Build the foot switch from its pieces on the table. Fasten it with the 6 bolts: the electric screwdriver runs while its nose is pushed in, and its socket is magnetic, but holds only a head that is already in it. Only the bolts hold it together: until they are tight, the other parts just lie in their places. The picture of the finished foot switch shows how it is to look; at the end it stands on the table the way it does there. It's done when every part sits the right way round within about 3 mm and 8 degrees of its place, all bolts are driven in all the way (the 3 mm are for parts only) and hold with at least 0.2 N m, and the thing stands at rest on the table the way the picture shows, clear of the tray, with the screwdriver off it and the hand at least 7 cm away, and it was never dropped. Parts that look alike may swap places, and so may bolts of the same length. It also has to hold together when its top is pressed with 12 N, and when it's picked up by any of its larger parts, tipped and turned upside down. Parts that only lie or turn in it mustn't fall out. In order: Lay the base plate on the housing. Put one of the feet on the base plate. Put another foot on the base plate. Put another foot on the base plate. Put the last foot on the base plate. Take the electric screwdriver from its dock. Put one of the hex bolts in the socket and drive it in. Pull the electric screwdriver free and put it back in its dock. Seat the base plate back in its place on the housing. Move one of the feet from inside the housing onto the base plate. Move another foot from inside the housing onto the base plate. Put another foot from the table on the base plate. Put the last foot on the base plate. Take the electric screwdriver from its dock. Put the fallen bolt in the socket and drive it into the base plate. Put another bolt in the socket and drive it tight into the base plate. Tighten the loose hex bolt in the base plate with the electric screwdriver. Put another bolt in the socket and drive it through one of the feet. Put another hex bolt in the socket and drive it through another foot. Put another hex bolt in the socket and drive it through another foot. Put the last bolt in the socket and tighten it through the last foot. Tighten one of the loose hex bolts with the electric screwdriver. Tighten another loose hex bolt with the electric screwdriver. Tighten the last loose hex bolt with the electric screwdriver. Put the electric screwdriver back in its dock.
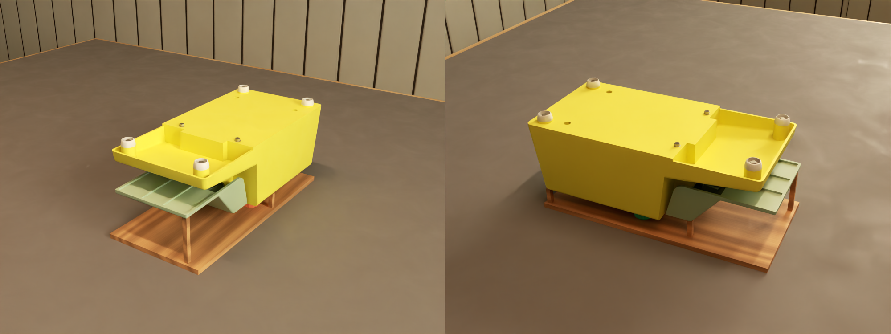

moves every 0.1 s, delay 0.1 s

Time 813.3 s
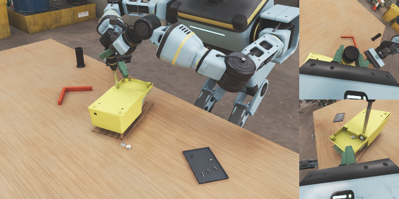C530 R478634526537548420410498457000e459587643 L460600502427557538534482592033e566596453

hold
hold
hold
hold
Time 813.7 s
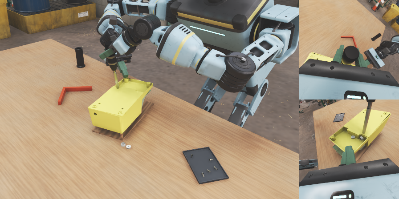C530 R478634526537548420410498457000e459587643 L460599502427557538534482592033e566596453

hold
hold
hold
hold
hold
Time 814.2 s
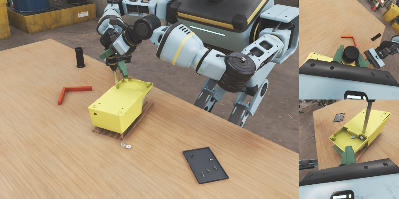C530 R478634526537548420410498457000e459587643 L460599502427557538534482592033e566596453

hold
hold
hold
hold
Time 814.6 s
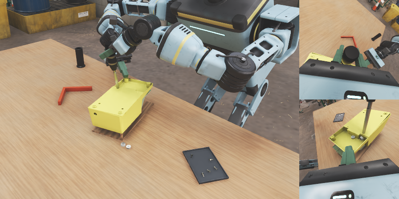C530 R478634526537548420410498457000e459587643 L460599502427557538534482592033e566596453

hold
hold
hold
hold
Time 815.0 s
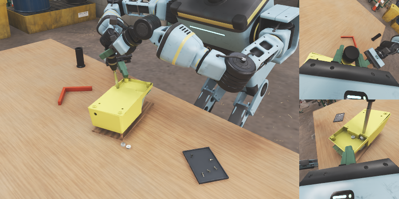C530 R478634526537548420410498457000e459587643 L460599502427557538534482592033e566596453

hold
hold
hold
hold
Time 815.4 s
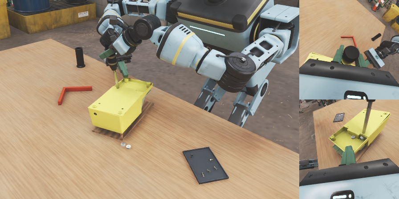C530 R478634526537548420410498457000e459587643 L460599502427557538534482592032e566596453

hold
hold
hold
hold
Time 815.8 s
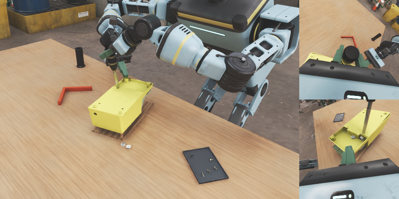C530 R478634526537548420410498457000e459587643 L460600502427557538534482592033e566596453

hold
L497505493504499499500
L498505494503499500500
R499517501 L499504495502499500500
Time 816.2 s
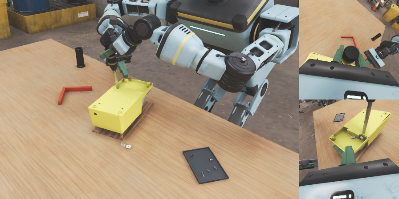C530 R478634526537548420410498457000e459587643 L460599502427557538534482592033e566596453

L499504496502499500500
L499504497501499501500
L500504498501499501500
R499517500 L499504498501500501500
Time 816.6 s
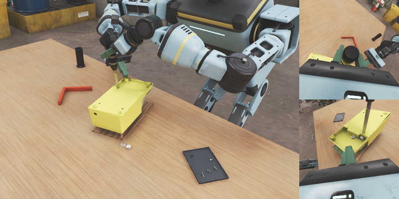C530 R478634526537548421410498457000e459587643 L461599502425556536534484593033e567596452

hold
hold
L498504497
hold
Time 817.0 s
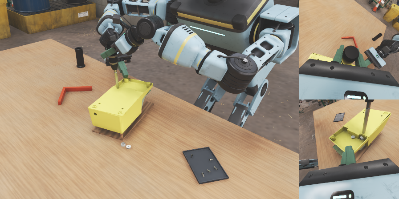C530 R478634526537548421410498456000e459587643 L461599503425555536534486593032e568596452

hold
hold
hold
hold
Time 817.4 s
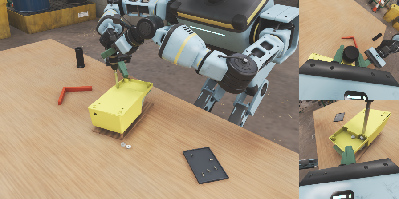C530 R478634526538548421410498456000e459587643 L461599503425555536534486593032e568596452

hold
hold
hold
hold
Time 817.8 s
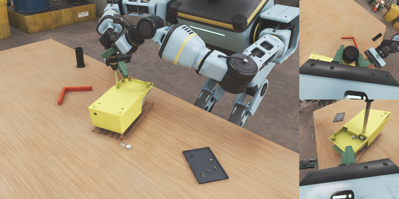C530 R478634526537548421410498456000e459587643 L461599503425555536534486593032e568596452

hold
hold
hold
hold
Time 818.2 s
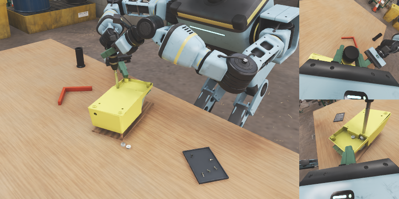C530 R478634526538548421410498456000e459587643 L461599503425555536534486593032e568596452

hold
hold
hold
hold
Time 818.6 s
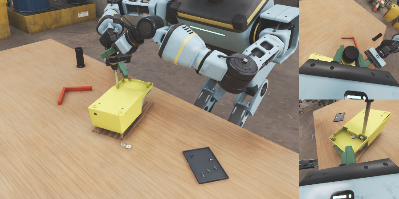C530 R478634526537548421410498456000e459587643 L461599503425555536534486593032e568596452

hold
hold
hold
L498505497
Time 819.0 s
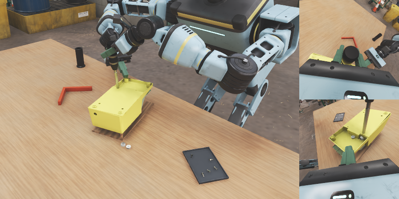C530 R478634526538548421410498456000e459587643 L461599503425555536534486593032e568596452

hold
hold
hold
hold
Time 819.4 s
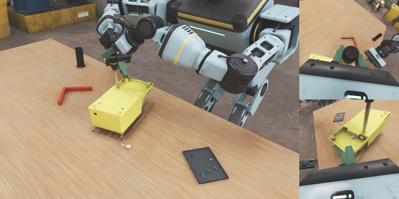C530 R478634526538548421410498456000e459587643 L461599503424555536534486593031e568596452

hold
hold
L499504498502499499500
L500504499501499500500
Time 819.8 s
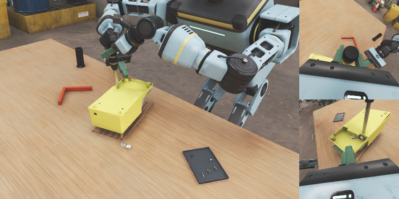C530 R478634526538548421410498456000e459587643 L461599503425555536534486593032e568596452

R499516501 L501504500500500501500
L502504500500500501500
L502503501500500501500
L502503501499501501500
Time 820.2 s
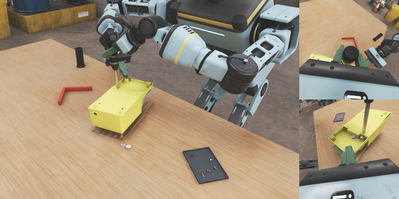C530 R478634526538548421410499456000e459587643 L462599503423554534533489594032e568596451

L501503500500501501500
hold
hold
hold
